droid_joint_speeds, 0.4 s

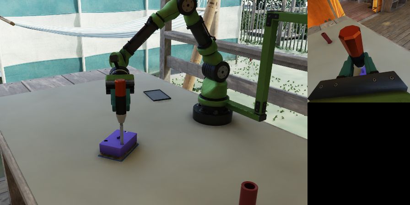R joints 5 27 -12 108 57 78 29, 480 67 180, 40 78 -48, 89 -46 0, 33. Camera 923 905 548, -53 -77 -35, -83 56 1

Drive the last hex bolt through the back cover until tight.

[0.00, 0.01, 0.00, -0.01, 0.00, 0.00, 0.00, 0.76]
